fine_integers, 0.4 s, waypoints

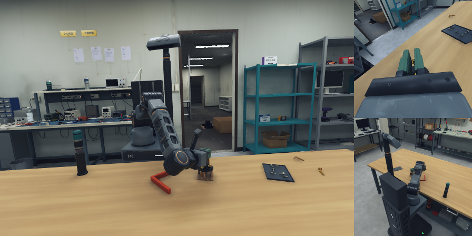R 416 377 103, -78 62 -12, 62 78 -1, 10. Base. Camera 1129 317 369, -99 -8 -15, -8 100 -4
41636,37703,10310,-5712,-16124,-4957,1049,0,0,0

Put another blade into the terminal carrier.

41645,37719,10133,-5714,-16123,-4956,757,2,0,4
